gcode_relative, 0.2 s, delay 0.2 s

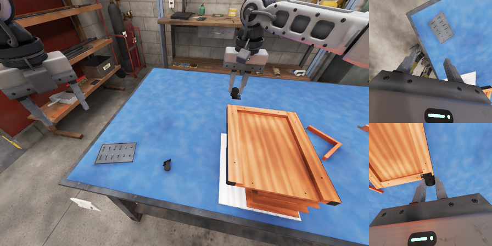R 550 -168 1016, 0 0 -100, 19 98 0, 23. L 386 284 1053, 0 0 -100, 71 -71 0, 70. Base. Head 0 45. Camera 121 0 1280, 71 0 -71, 1 -100 0

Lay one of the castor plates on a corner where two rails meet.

T1 G91 G1 X0.5 Y0.0 Z-5.6 A0.0 B0.0 C0.0 S0.0
